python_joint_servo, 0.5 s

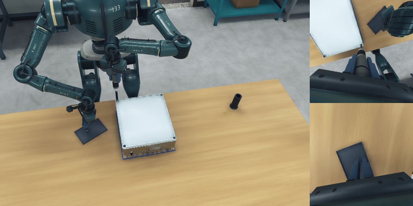R joints 53 34 -88 100 46 -88 141, 399 -171 802, 9 -24 -97, -94 -34 0, 9. L joints 85 20 -84 119 88 -96 68, 322 14 1042, 0 -1 -100, -50 -86 1, 30. Torso joints 469. Base. Camera 1211 -20 1978, -60 16 -79, 21 98 4
right.servo_j([0.922, 0.594, -1.544, 1.742, 0.806, -1.544, 2.459])
right.gripper.move(0.009)
left.servo_j([1.480, 0.344, -1.467, 2.071, 1.535, -1.669, 1.195])
left.gripper.move(0.030)
torso.move(0.469)
base.move(0.000, 0.000, 0.000)

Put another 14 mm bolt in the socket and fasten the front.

right.gripper.move(0.010)
left.servo_j([1.473, 0.342, -1.474, 2.070, 1.524, -1.663, 1.196])
left.gripper.move(0.000)
